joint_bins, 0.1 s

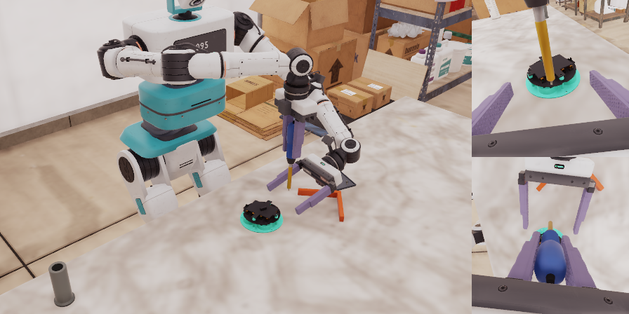R joints 103 3 -99 64 -75 89 -18, 522 14 203, 0 0 -100, 98 -21 0, 35. L joints 55 21 -69 45 136 -73 77, 524 -2 49, -16 -93 -33, -98 17 -1, 128. Torso joints 332. Base. Camera 1320 -933 911, -63 58 -51, 67 74 1

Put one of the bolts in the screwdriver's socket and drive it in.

130 138 126 144 128 125 161 49 130 126 123 138 120 139 139 254 128 128 128 128
